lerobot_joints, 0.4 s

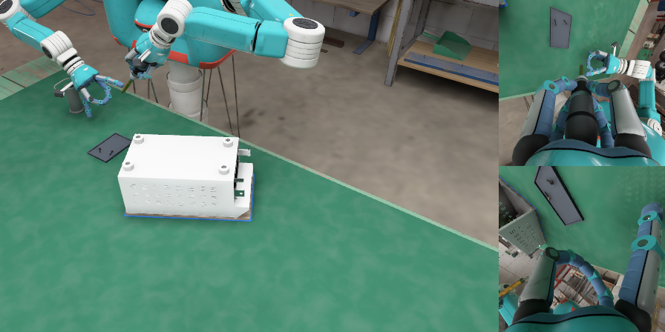R joints 43 51 -61 127 -109 49 62, 319 -57 82, 0 71 -71, -98 -14 -14, 0, tips 0 -6 111, 93 0 111, 0 5 110, -93 0 111. L joints 66 71 -50 133 -74 59 37, 335 119 258, 0 -64 -77, 80 -46 38, 22, tips 0 17 122, 18 0 123, 0 -18 122, -17 0 122. Torso joints 415. Base. Camera 1129 886 848, -66 -36 -66, -48 87 0
{"right_j1.pos": 42.8, "right_j2.pos": 51.4, "right_j3.pos": -61.0, "right_j4.pos": 126.9, "right_j5.pos": -108.5, "right_j6.pos": 48.8, "right_j7.pos": 61.9, "right_grip.pos": 0, "right_thumb_x.pos": 0.0, "right_thumb_y.pos": -5.5, "right_thumb_z.pos": 111.2, "right_index_x.pos": 92.8, "right_index_y.pos": 0.0, "right_index_z.pos": 111.4, "right_middle_x.pos": 0.0, "right_middle_y.pos": 4.8, "right_middle_z.pos": 110.4, "right_ring_x.pos": -92.7, "right_ring_y.pos": 0.0, "right_ring_z.pos": 111.2, "left_j1.pos": 65.8, "left_j2.pos": 70.7, "left_j3.pos": -49.7, "left_j4.pos": 133.2, "left_j5.pos": -74.1, "left_j6.pos": 58.7, "left_j7.pos": 37.3, "left_grip.pos": 17, "left_thumb_x.pos": 0.0, "left_thumb_y.pos": 16.9, "left_thumb_z.pos": 122.4, "left_index_x.pos": 18.4, "left_index_y.pos": 0.0, "left_index_z.pos": 122.5, "left_middle_x.pos": 0.0, "left_middle_y.pos": -18.4, "left_middle_z.pos": 122.2, "left_ring_x.pos": -17.4, "left_ring_y.pos": 0.0, "left_ring_z.pos": 122.1, "t1.pos": 415.0, "forward.pos": 0.0, "left.pos": 0.0, "turn_left.pos": 0.0}

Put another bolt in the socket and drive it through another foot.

{"right_j1.pos": 42.8, "right_j2.pos": 51.4, "right_j3.pos": -61.0, "right_j4.pos": 126.9, "right_j5.pos": -108.6, "right_j6.pos": 48.8, "right_j7.pos": 61.9, "right_grip.pos": 0, "right_thumb_x.pos": 0.0, "right_thumb_y.pos": -5.2, "right_thumb_z.pos": 111.1, "right_index_x.pos": 93.2, "right_index_y.pos": 0.0, "right_index_z.pos": 112.0, "right_middle_x.pos": 0.0, "right_middle_y.pos": 4.5, "right_middle_z.pos": 110.1, "right_ring_x.pos": -92.7, "right_ring_y.pos": 0.0, "right_ring_z.pos": 111.1, "left_j1.pos": 79.2, "left_j2.pos": 64.0, "left_j3.pos": -53.2, "left_j4.pos": 116.1, "left_j5.pos": -72.0, "left_j6.pos": 83.0, "left_j7.pos": 15.6, "left_grip.pos": 6, "left_thumb_x.pos": 2.0, "left_thumb_y.pos": -9.0, "left_thumb_z.pos": 105.3, "left_index_x.pos": -19.6, "left_index_y.pos": 4.0, "left_index_z.pos": 93.5, "left_middle_x.pos": 9.0, "left_middle_y.pos": 14.6, "left_middle_z.pos": 98.1, "left_ring_x.pos": 11.6, "left_ring_y.pos": 5.0, "left_ring_z.pos": 103.1, "t1.pos": 415.1, "forward.pos": 0.0, "left.pos": 0.0, "turn_left.pos": 0.0}
